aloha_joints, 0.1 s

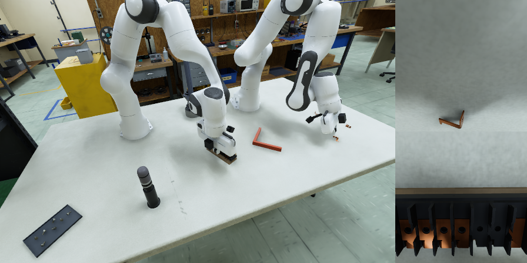R joints 76 29 -29 134 40 24 81, 425 -19 807, -1 3 -100, 92 38 0, 0. L joints -20 29 -2 149 6 -23 2, 502 561 797, 37 21 -91, -49 87 0, 13. Camera 993 -254 1360, -78 21 -59, 31 95 -7
[-0.354, 0.509, -0.033, 2.605, 0.106, -0.403, 0.031, 0.17, 1.333, 0.498, -0.505, 2.343, 0.692, 0.424, 1.418, 0.00]

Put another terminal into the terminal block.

[-0.372, 0.549, -0.025, 2.573, 0.086, -0.406, 0.031, 0.17, 1.333, 0.498, -0.505, 2.343, 0.692, 0.424, 1.418, 0.00]
